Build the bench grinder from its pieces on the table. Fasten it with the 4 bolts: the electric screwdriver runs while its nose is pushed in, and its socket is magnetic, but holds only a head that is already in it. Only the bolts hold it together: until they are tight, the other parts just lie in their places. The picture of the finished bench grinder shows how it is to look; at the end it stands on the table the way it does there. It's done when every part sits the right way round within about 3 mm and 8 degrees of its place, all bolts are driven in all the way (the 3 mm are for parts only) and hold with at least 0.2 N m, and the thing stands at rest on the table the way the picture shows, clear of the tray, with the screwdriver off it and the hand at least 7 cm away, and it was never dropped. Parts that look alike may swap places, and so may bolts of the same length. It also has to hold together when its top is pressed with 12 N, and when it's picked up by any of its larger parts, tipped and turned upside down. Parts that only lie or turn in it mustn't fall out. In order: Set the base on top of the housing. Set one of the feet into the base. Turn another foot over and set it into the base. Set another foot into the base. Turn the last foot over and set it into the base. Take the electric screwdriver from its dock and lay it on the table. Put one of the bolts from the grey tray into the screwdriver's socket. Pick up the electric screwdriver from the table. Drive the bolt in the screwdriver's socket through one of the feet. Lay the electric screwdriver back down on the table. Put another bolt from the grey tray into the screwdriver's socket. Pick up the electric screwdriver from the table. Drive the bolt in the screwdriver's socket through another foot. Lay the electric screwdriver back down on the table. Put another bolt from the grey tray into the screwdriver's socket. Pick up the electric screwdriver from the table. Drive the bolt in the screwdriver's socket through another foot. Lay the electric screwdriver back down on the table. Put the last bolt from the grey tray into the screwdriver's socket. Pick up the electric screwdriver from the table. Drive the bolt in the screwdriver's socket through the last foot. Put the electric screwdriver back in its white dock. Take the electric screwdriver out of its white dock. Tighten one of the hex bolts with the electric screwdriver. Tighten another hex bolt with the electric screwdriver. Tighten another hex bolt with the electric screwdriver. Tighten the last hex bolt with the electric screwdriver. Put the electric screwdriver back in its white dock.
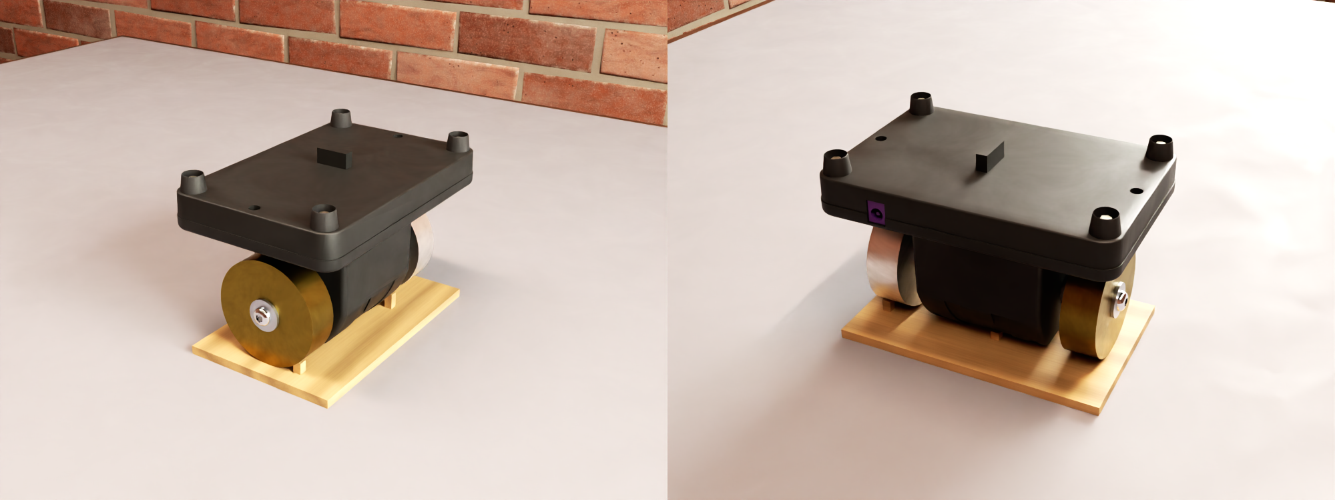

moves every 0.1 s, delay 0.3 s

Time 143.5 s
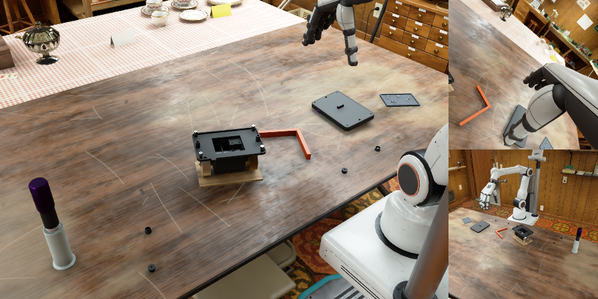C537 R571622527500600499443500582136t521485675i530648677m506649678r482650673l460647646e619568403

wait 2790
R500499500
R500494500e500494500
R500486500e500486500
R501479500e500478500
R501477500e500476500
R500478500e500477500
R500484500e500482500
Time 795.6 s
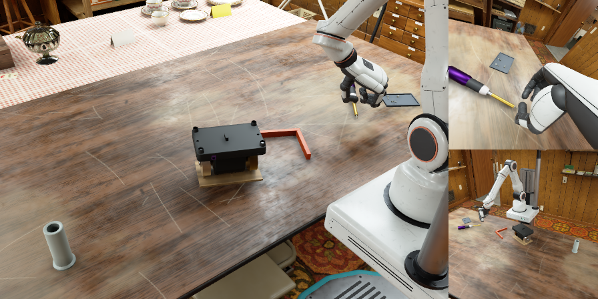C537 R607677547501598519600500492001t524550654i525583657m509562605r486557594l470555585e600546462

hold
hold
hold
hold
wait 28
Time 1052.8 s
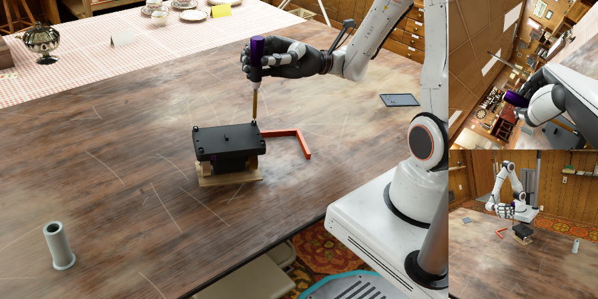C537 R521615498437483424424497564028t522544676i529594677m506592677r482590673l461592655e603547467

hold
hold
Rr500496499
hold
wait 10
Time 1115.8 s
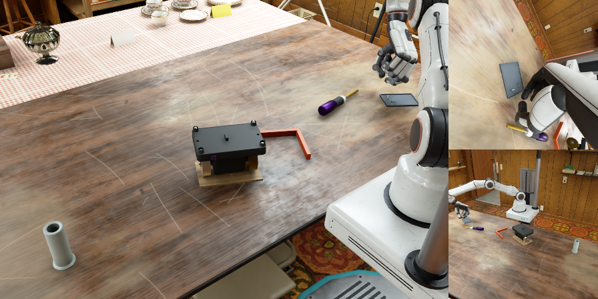C537 R636676583459591497550519416000t525553654i526581656m509562605r486557593l469556584e625590510

R503500491496512488500
R503499491496513488500
R504499491496513487500
R505500491497512487500
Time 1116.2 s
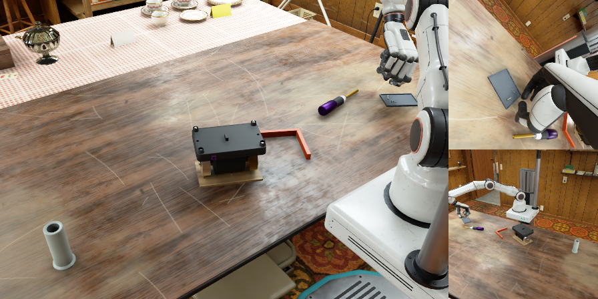C537 R639677579477597497535505406000t525553654i526581656m509562605r486557593l469556584e624590510

R504500491497512487500
R504499492497512487500
R503501492497512487500
R503502492498511488500
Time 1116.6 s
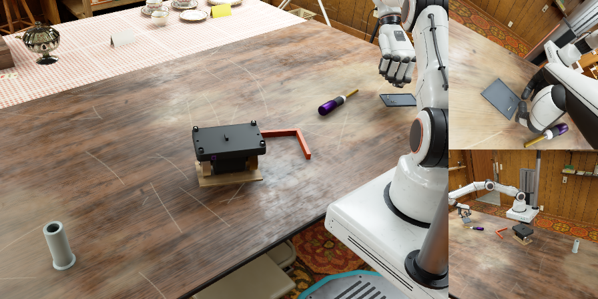C537 R641677576493600495518497402000t525553654i526581656m509562605r486557593l469556584e623591511

R503504492498509489500
R503505493498507491500
R502506496499505494500
R501506497500503497500
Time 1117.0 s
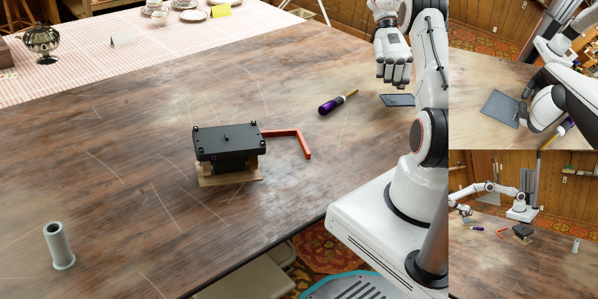C537 R644678573513599490498490400000t525553654i526581656m509562605r486557593l469556584e621594512

R500504498
hold
hold
hold
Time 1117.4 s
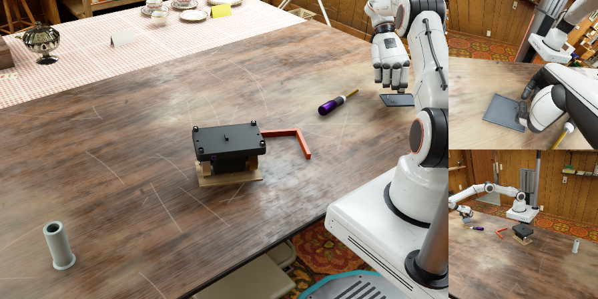C537 R645681572519598488492490401000t525553654i526581656m509562605r486557593l469556584e621596513

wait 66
R500503498
R500508498
R500515498500501500500
R501519499
R501518499
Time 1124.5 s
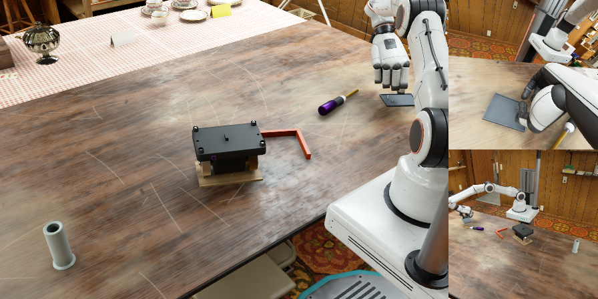C537 R645681572518598489492490401000t525553654i526581656m509562605r486557593l469556584e621596513

R500512499
R499507498501500501500
R499504498
hold
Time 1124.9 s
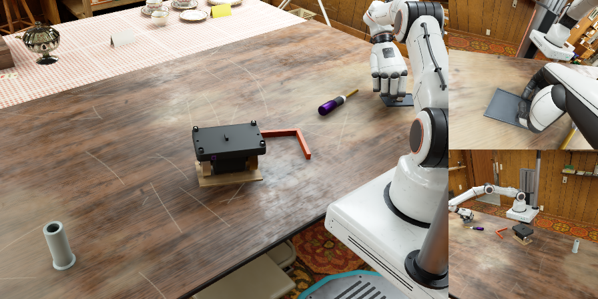C537 R645689572519597488491489401000t525553654i526581656m509562605r486557593l469556584e621600515

R500500499
Rt499500501
Rt499499501
hold
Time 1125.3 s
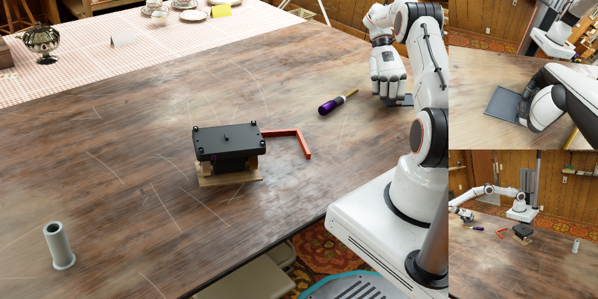C537 R645692572518598488491490401000t525553654i526581656m509562605r486557593l469556584e622601515

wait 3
Rt499498501
hold
hold
Rt500500501
Rt500502500i500497499m500500498r500500498l501500499
Rt500503499i500496498m500499495r500500496l501501496
Rt500504498i500496498r500500496
Rt500503499i500497499m500500495r500500496l501501496
Ri500498500m500500495r500500496l501501497
R500499499t500502500m500500496r500501496l501501497
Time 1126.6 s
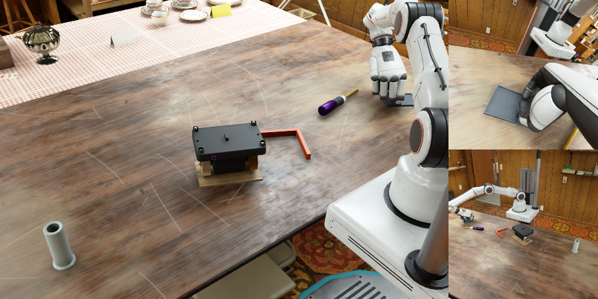C537 R645692572518598489491490401000t525555654i526578656m509561603r486557591l470556583e622601515

R500500499t500503499m500500496r500501496l500501497
Ri500498499m500500496r500501496l500501497
R500501499m500500496r500501496l500501497
Rm500501497r500501497l500501497
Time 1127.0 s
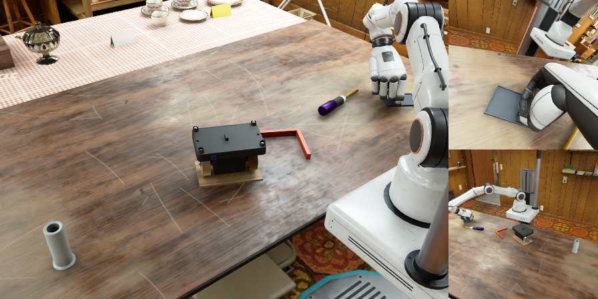C537 R645692572518598488491490401000t525557653i527576655m509561596r486557586l470557578e622601515

R500500498t500502500m500501497r499501497
Rm500502498r499502498
Rm500502498l500500499
R500500499r500502499
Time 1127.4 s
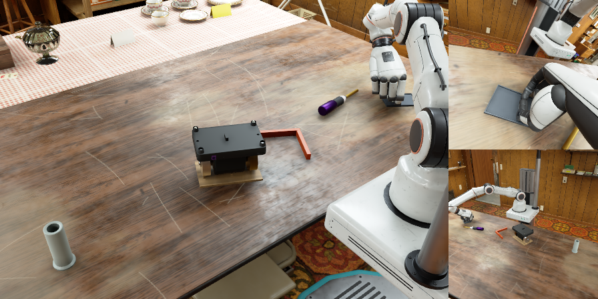C537 R645692572518598489491490401000t525558653i527576655m509561592r486559581l469559574e622601515

hold
hold
hold
hold
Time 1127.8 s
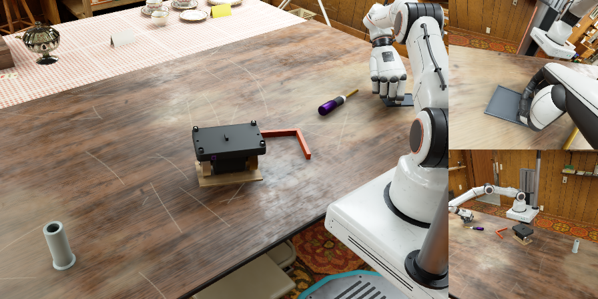C537 R645692572518598489491490401000t525558653i527576655m509564589r486560579l469559572e622601515

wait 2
R500499498
R500497498
R500496499
R500494499t500502499i500497499
R500494499
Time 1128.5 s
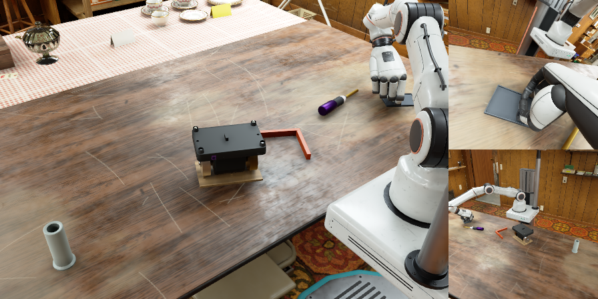C537 R645692572518598488491490401000t525558653i527576655m509564589r486561579l469559572e622601515

hold
Rt500503499
hold
hold
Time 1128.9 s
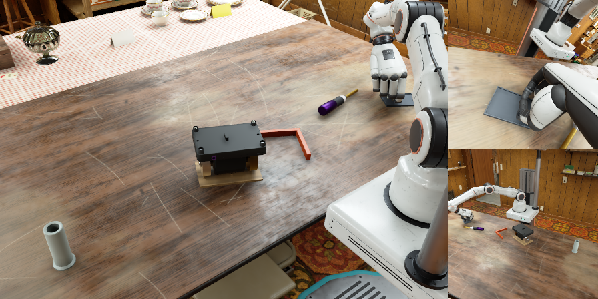C537 R645690572518598488491490401000t525558653i527575655m509564589r486561579l469559572e622600514

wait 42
Rt501503499
hold
hold
hold
hold
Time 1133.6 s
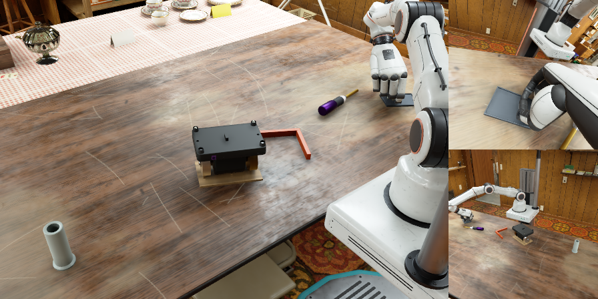C537 R645690572518598488491490401000t525559654i527575655m509564589r486561579l469559572e622600515

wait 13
R499497499t501504498i501496499
R498495500500499500500i501495498
R496494503501497499500t501505497
R492493506501495498500t500506497
R487493510502492497500
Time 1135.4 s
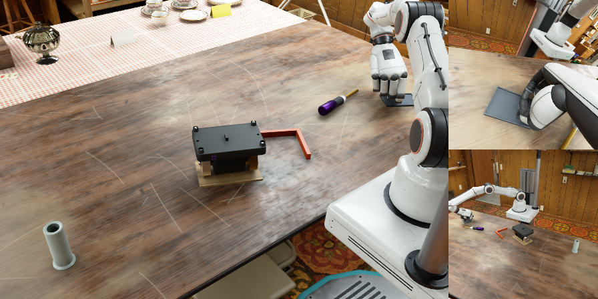C537 R645690572518598488491490401000t525559654i527575656m509564589r486561579l469559572e622600514

R481495515503488495500
R479496519504486494500
R477497521504485495500
R476498522505485495500
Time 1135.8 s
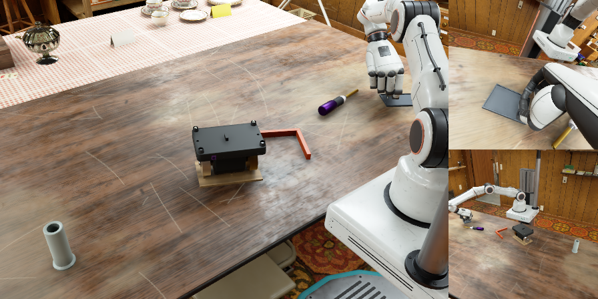C537 R641687576522597493501492400000t525559654i527575656m509564589r486561579l469559572e615600515

R476499521505486494500
R477499520505487495500
R480500516504489496500
R485502511503491497500
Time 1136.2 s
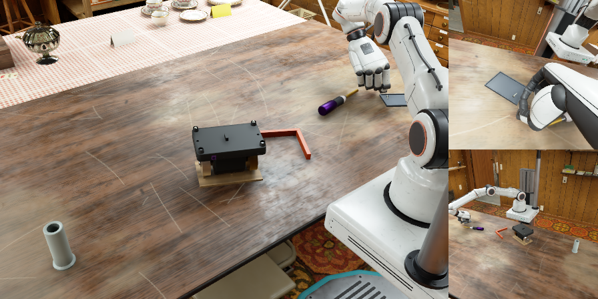C537 R632687587531595504523497403000t525559654i527575656m509564589r486561579l469559572e605602515

R489505506502494499500
R493507501502497500500
R496507498
R497504497
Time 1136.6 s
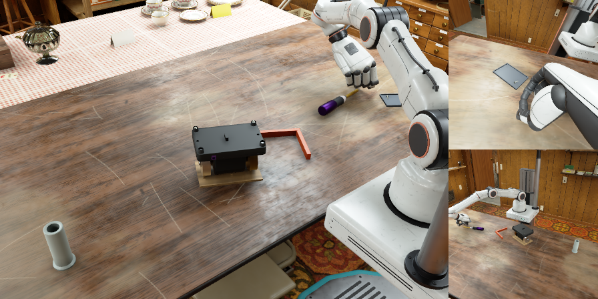C537 R625687593535593513537499407000t525559654i527575656m509564589r486561579l469559572e600604515

R498502497500500500500
R499501498
hold
hold
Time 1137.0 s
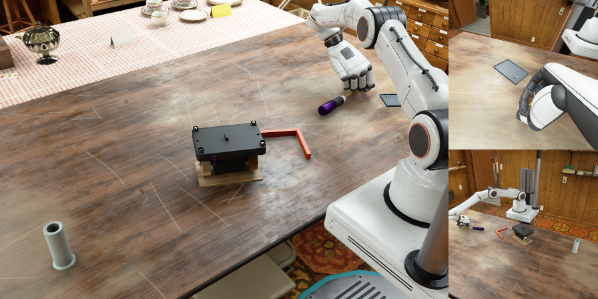C537 R622690593535593515539500408000t525559654i527575656m509564589r486561579l469559572e599603515

hold
hold
hold
hold
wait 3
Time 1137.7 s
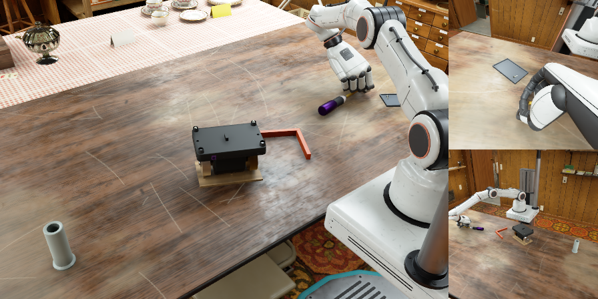C537 R622691593535593515539500408000t525559654i527575656m509564589r486561579l469559572e599603515

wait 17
R499498498
R498498497
R497499496
R496499495
R498498495
R500497496
R501498497498496503500
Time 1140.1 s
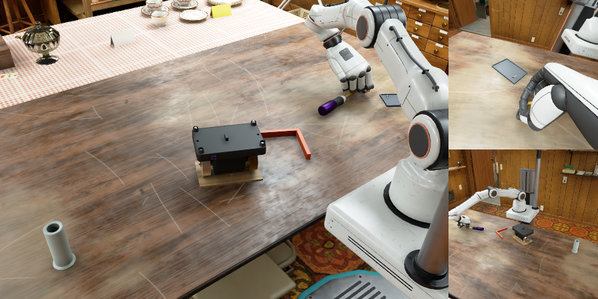C537 R621691592535593515539500408000t525559654i527575656m509564589r486561579l469559572e598602514

R501498498496491506500
R501498499493489506500t501506497
R499499500490490503500
R499500500495491505500
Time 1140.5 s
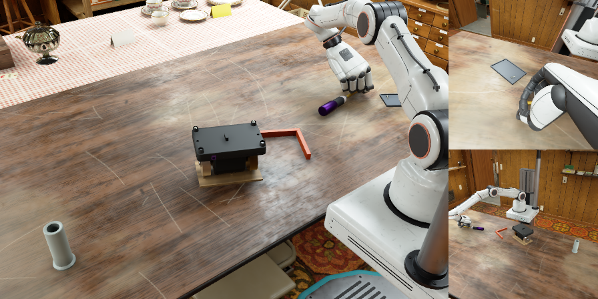C537 R621690591533593515541500409000t525559654i527575656m509564589r486561579l469559572e598599514

R500500498503492509500
R502498497508492511500
R501498497509493512500
R500497499502494508500
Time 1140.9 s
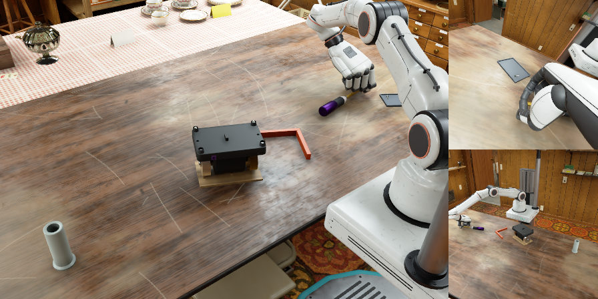C537 R620691591523597509555495417000t525559654i527575656m509564589r486561579l469559572e599598513

R499497500493493501500
R497500501487493495500
R497500501485493492500
R497501501486493492500
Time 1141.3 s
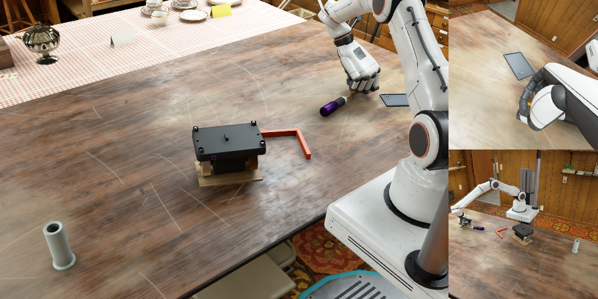C537 R620691591506598518565509424000t525559654i527575656m509564589r486561579l469559572e602586508

R498501500488494492500
R499501499496498497500
R500501498507503504500
R502499497512504509500
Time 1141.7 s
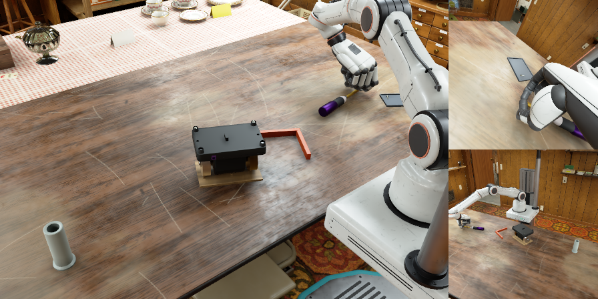C537 R619691591513599500572490431000t525559654i527575656m509564589r486561579l469559572e599598513

R502498497513502512500
R501497497507501507500
R499497498499501499500
R498499500497500497500
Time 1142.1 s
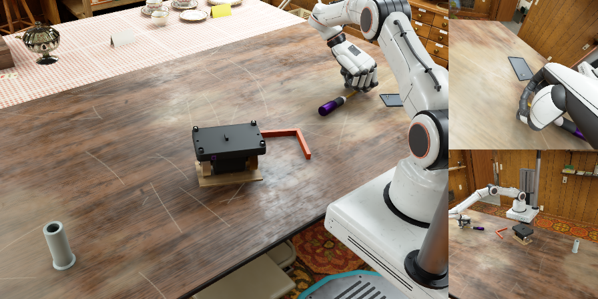C537 R619692591508599506572499430000t525559654i527575656m509564589r486561579l469559572e602589510

hold
hold
hold
hold
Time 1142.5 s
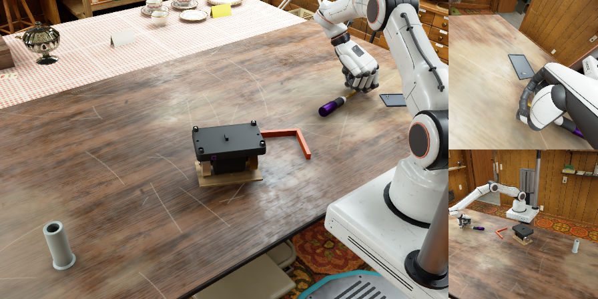C537 R619691591507599508571501430000t525559654i527575656m509564589r486561579l469559572e601590510

hold
hold
hold
hold
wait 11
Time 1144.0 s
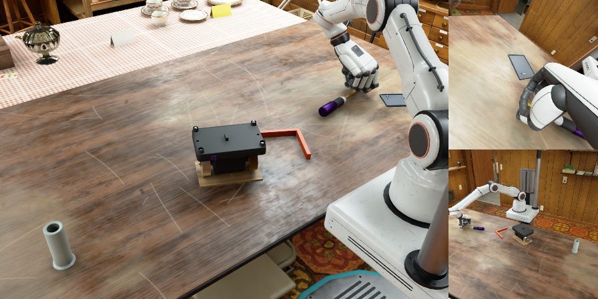C537 R619691591507599508571500430000t525559654i527575656m509564589r486561579l469559572e601590510

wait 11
Rt501505497
Rt500504498i500496499
Ri500497499
Rt500503498
hold
Ri500498499m500500501l501500501
R501499500r500500501
R502499501m500500502
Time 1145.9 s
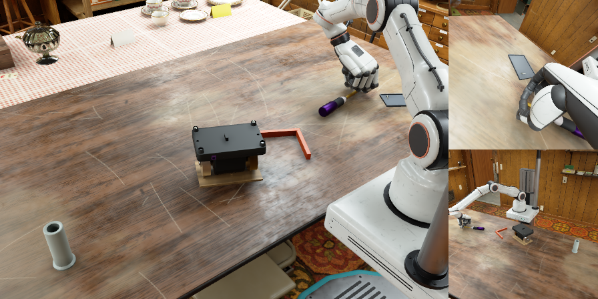C537 R619691591507599508571500430000t525559654i527575656m509564589r486561579l469559572e601590510

R503499502r500499501l501499501
Rm500499502
Rr500500501
Rl501500501
hold
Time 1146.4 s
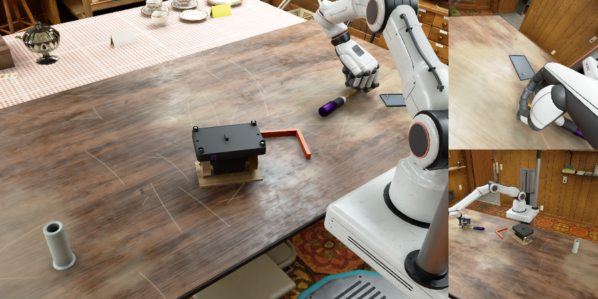C537 R620691592507599508571500430000t524559654i526575656m509564590r486560581l469559573e601591511

Rm500500501
hold
hold
hold
Rr499499500
hold
hold
hold
hold
Rt501503498i500498499
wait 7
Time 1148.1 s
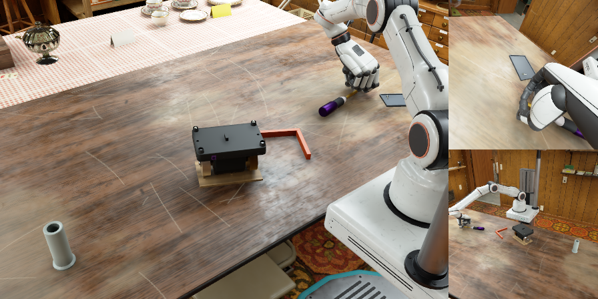C537 R620691592507599508571500430000t524559654i527575656m510563592r485560582l469558574e601591511

hold
Rt501501499i500499499
Rt500501500i500499500
Rt500499500i500501500
Rt500498500i500502500
Rt500497500i500503500
Rt500494500i499506500m500500503r500499503l500499502
Rt500494500i499506500m500499507l501497504
Rm499500506r501496505l501496505
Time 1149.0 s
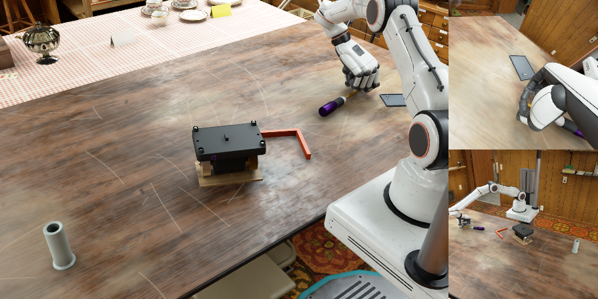C537 R620691592507599508571500430000t524557654i527577656m510563592r485560582l469558574e602591511

Rm499501505r501497505l501497504
Rm500500503r500498504l500500502
Rm500500503r500500503l501500502
Rm500500503r500500503l501500502
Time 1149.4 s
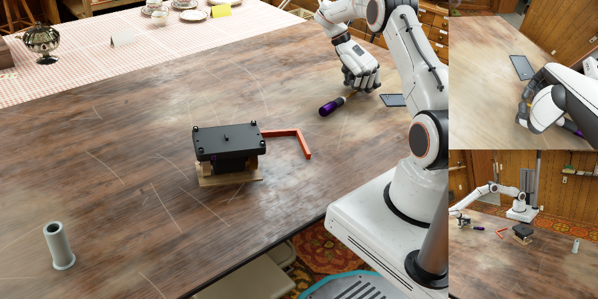C537 R620691592507599508571500430000t524551654i526583656m509562599r486556587l470554579e602591511

Rm500500503l500500502
Rm500500503r500501502l500501502
Rm500500503
Rr500501502l500501502
hold
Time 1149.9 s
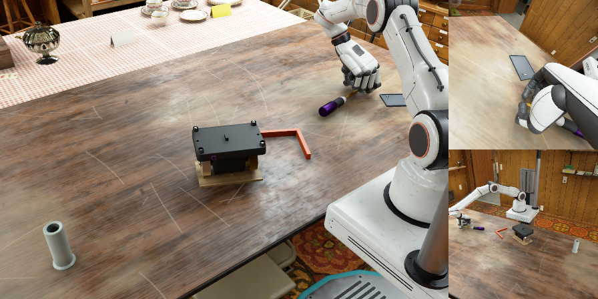C537 R620691592507599508571500430001t524551654i526583656m509562603r486556592l470554582e602591511

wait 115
R500496499
R499493499
R495489502500498501500
R490486505500496503500
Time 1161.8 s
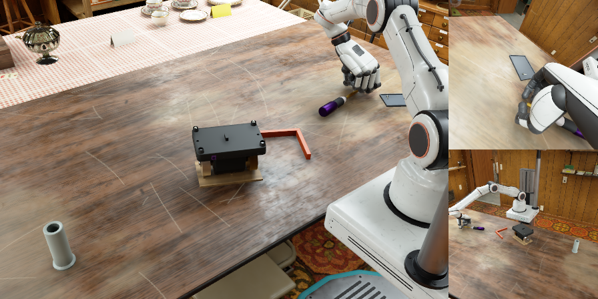C537 R620691592507599508571500430001t524551654i526583656m509562606r486557594l470555585e602591511

R483483509500493505500
R478483512501490507500
R476485513500488509500
R479489510499487511500
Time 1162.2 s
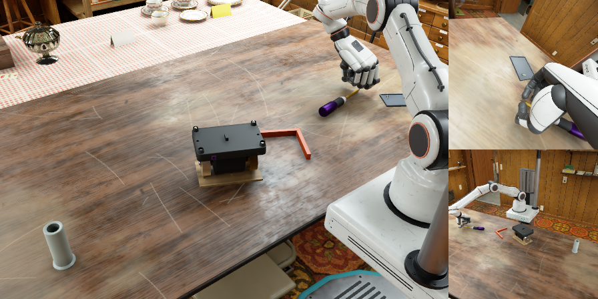C537 R616686594503600508574503433001t524551654i526583656m509562606r486557594l470555585e600589510

R485492506498486512500
R492494499497486511500
R497497495496486511500
R499497493495486512500
